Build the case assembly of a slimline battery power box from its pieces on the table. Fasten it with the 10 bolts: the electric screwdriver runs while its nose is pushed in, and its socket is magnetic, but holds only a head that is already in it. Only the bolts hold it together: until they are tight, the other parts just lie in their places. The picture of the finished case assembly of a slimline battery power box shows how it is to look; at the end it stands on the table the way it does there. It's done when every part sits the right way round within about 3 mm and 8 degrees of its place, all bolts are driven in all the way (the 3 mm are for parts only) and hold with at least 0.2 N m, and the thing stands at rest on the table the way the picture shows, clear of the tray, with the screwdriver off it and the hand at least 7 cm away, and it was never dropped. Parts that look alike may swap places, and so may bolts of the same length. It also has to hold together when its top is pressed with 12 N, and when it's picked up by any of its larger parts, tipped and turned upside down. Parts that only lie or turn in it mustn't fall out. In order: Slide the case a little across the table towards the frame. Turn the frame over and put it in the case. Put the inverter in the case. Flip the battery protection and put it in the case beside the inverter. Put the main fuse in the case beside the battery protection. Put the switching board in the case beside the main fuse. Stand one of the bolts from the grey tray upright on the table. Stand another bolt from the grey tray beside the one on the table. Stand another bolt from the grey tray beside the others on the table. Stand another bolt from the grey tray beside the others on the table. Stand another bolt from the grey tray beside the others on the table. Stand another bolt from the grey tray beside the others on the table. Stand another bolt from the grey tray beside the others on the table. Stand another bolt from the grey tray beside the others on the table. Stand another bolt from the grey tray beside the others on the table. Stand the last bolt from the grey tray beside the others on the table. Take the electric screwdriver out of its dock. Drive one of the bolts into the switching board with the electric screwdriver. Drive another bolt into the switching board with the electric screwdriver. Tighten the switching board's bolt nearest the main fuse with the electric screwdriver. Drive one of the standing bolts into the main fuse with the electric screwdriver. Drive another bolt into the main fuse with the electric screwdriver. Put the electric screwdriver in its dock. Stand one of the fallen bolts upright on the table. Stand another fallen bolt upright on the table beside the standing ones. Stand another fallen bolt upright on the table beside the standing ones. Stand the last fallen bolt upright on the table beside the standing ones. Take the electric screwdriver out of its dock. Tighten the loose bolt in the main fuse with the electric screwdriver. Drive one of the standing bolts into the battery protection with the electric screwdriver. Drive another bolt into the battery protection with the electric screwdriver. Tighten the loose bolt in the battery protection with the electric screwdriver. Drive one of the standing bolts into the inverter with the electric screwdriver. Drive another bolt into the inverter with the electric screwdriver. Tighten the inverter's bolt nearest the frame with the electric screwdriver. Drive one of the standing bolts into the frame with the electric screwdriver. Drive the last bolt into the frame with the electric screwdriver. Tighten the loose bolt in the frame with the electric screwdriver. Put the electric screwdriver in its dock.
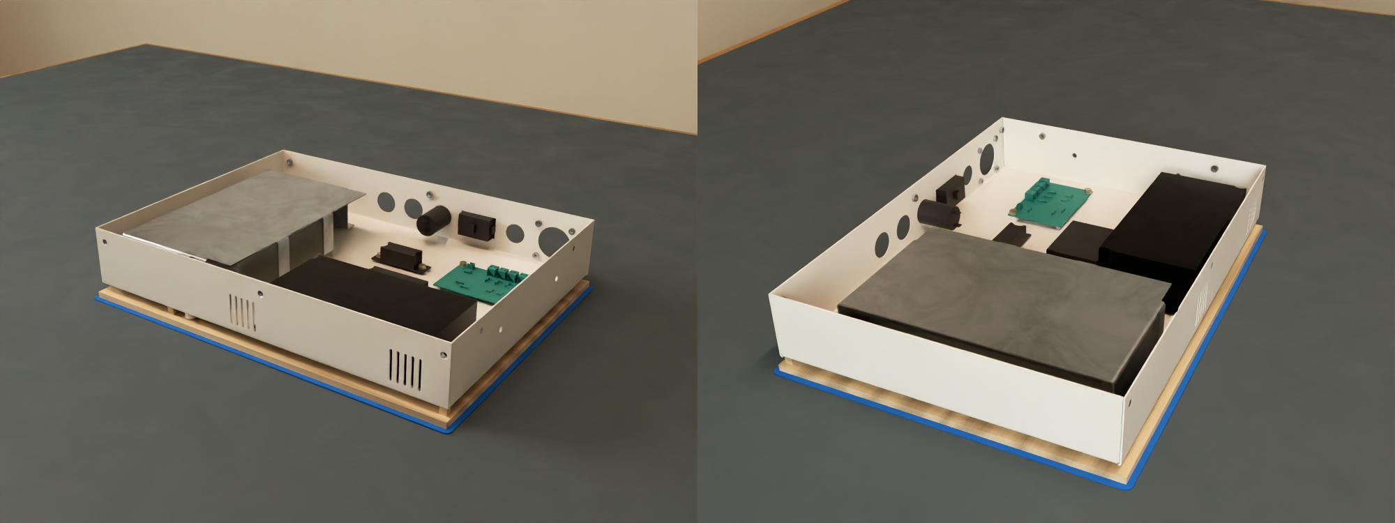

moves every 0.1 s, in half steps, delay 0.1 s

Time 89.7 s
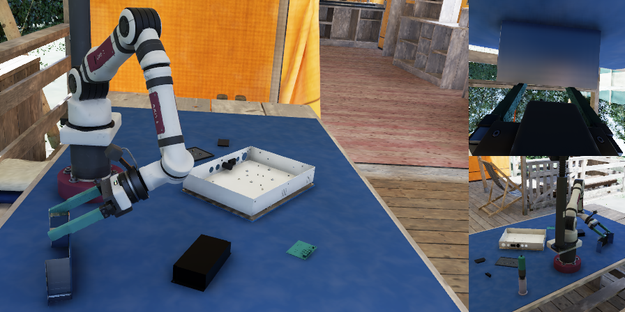C521 R423612445414542472530500405080

R500500500500500500490
R500500500500500500490
R500500500500500500490
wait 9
R500498500
R500494500
R500486500
R500482500
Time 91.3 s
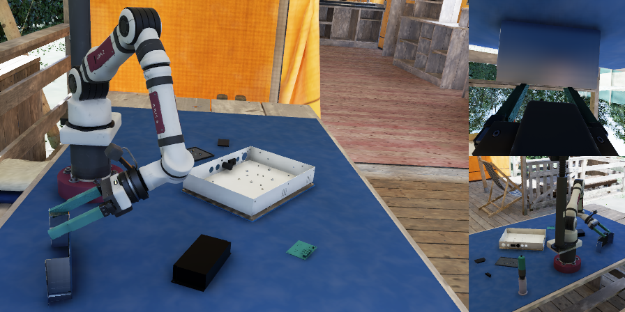C521 R423612445414542472531500405071

R500482500
hold
R502496499
hold
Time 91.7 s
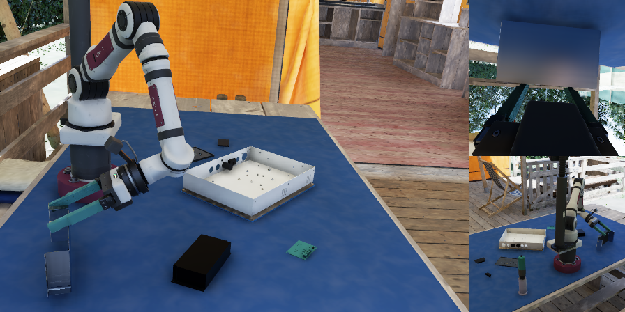C521 R423609445414542472531500405071

hold
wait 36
R500494500
R501488502
R506472512494500497500
